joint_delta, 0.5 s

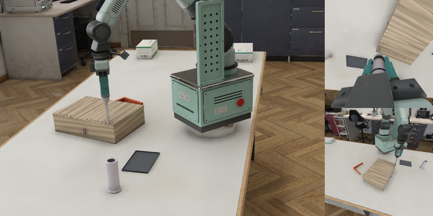R joints -60 31 16 112 -13 39 20, 131 394 222, 1 -1 -100, 91 -42 1, 32. Camera -1368 1002 772, 81 -46 -37, -51 -86 -5

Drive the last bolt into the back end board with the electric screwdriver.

R500503499503499492501468
